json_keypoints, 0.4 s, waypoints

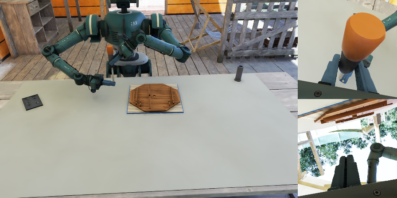R 414 -73 117, 17 98 -10, -98 17 0, 2. L 429 -66 267, 13 -78 -62, -99 -17 1, 29. Base. Camera 1610 95 793, -83 3 -55, 5 100 -1
{"right": {"points": [392.8, -191.0, 129.1, 424.4, -75.4, 117.0, 402.9, -71.6, 117.0]}, "left": {"points": [413.8, 27.3, 340.8, 404.9, -70.1, 267.1, 453.5, -61.8, 266.7]}, "base": [0.0, 0.0, 0.000]}

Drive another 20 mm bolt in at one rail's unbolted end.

{"right": {"points": [404.5, -194.3, 133.8, 436.6, -78.7, 121.7, 414.1, -74.7, 121.7]}, "left": {"points": [413.6, 27.6, 341.4, 419.1, -67.5, 267.8, 438.9, -64.1, 267.6]}}
